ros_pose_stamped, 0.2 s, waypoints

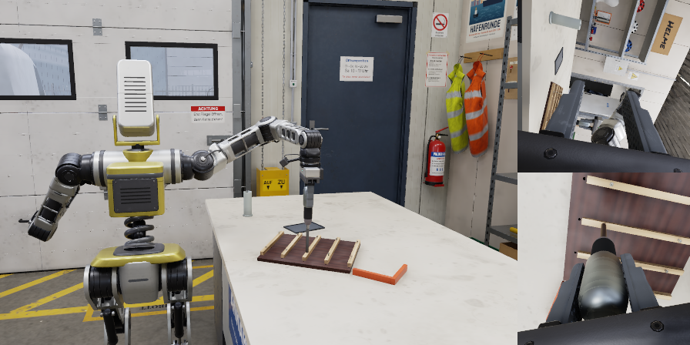R -168 -558 962, 0 0 -100, 99 -14 0, 35. L 399 72 971, 0 -100 0, 0 0 100, 40. Base. Camera -1454 -124 1301, 96 -20 -17, -20 -98 0
right_pose: {position: {x: -0.1684, y: -0.5582, z: 0.9623}, orientation: {x: -0.754, y: -0.657, z: 0.001, w: 0.002}}
right_gripper: {position: 0.0352}
left_pose: {position: {x: 0.3993, y: 0.0724, z: 0.9714}, orientation: {x: 0.707, y: -0.001, z: -0.001, w: 0.707}}
left_gripper: {position: 0.0400}
base: {forward: 0.0000, left: 0.0000, turn_left: 0.000}

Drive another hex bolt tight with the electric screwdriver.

right_pose: {position: {x: -0.1677, y: -0.5574, z: 1.0029}, orientation: {x: -0.762, y: -0.648, z: -0.001, w: -0.001}}
right_gripper: {position: 0.0252}
left_pose: {position: {x: 0.3995, y: 0.0727, z: 0.9713}, orientation: {x: 0.707, y: -0.001, z: 0.000, w: 0.707}}
base: {forward: 0.0008, left: 0.0000, turn_left: 0.000}
